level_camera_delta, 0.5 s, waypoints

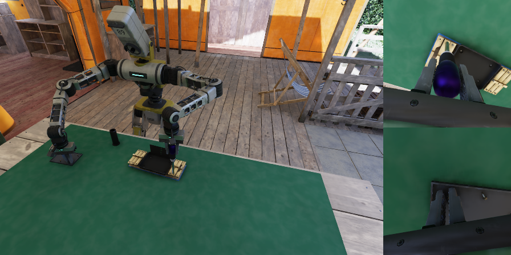R -685 837 810, 0 100 0, -99 0 -14, 7. L -80 658 709, -1 100 0, -100 -1 10, 35. Base. Camera 852, 1 59 81, 100 -2 0

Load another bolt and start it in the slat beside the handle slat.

R500500500500500500493 L501504501500500500465 B500500500
